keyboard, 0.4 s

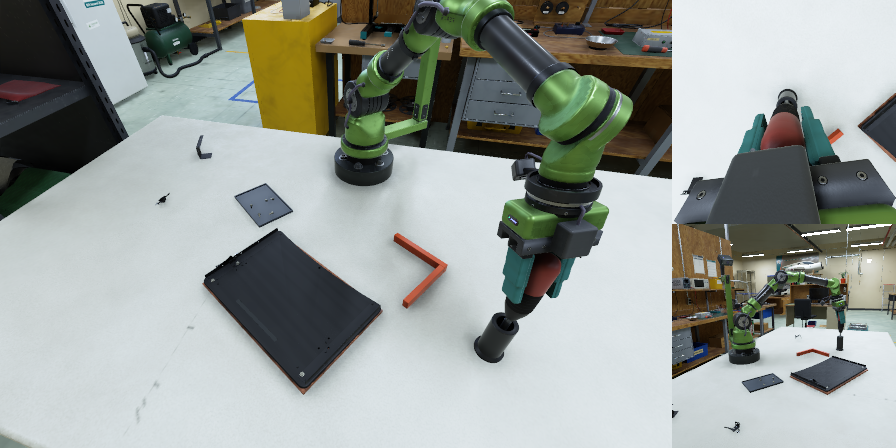R 248 359 251, 4 97 -24, -99 1 -14, 41. Camera 542, -2 69 73, 100 2 0

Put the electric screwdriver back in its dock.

> f24 w1 x10
